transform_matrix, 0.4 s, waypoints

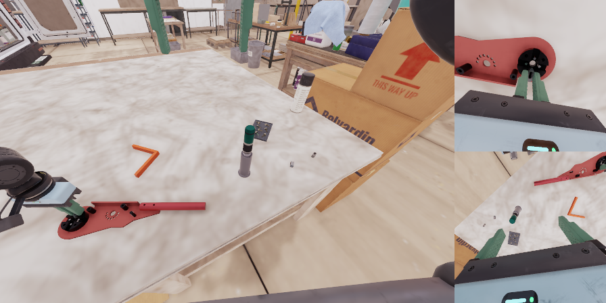R 498 7 433, 0 0 -100, 0 100 0, 110. L 436 435 34, -1 0 -100, 7 100 0, 11. Base. Head -4 46. Camera 215 -6 486, 69 -5 -72, -8 -100 0
right matrix: -1.000 0.001 0.000 0.498 0.001 1.000 -0.003 0.007 0.000 -0.003 -1.000 0.433; gripper: 0.110
left matrix: -0.998 0.066 -0.007 0.436 0.066 0.998 0.005 0.435 0.007 0.004 -1.000 0.034; gripper: 0.011
base: 0.000 0.000 0.000
head: -0.078 0.808

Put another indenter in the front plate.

left matrix: -0.998 0.066 -0.004 0.437 0.066 0.998 0.005 0.435 0.005 0.005 -1.000 0.039; gripper: 0.018
